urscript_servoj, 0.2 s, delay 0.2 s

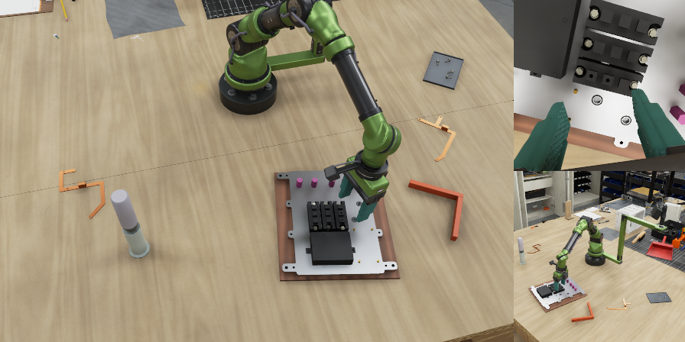R joints -22 42 -6 78 -22 71 -104, 492 133 84, 3 -11 -99, -98 -22 0, 62. Camera 1047 -240 1033, -59 15 -79, 24 97 0
servoj([-0.3816, 0.7285, -0.1101, 1.3630, -0.3851, 1.2389, -1.8184])
rq_move(86)

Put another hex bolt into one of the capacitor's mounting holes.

servoj([-0.5945, 0.5991, -0.0467, 1.6023, -0.5328, 1.0822, -1.8375])
rq_move(153)
